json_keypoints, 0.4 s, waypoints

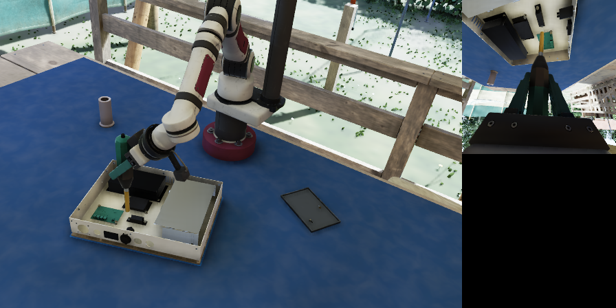R 450 -13 169, 2 -66 -75, 100 3 0, 34. Camera 969 546 768, -71 -39 -58, -54 84 9
{"arm": {"points": [447.5, 65.5, 259.4, 422.7, -14.2, 169.1, 476.5, -12.6, 168.9]}}

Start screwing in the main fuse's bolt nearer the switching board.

{"arm": {"points": [447.0, 65.6, 243.6, 438.4, -13.5, 153.1, 458.4, -13.1, 153.1]}}
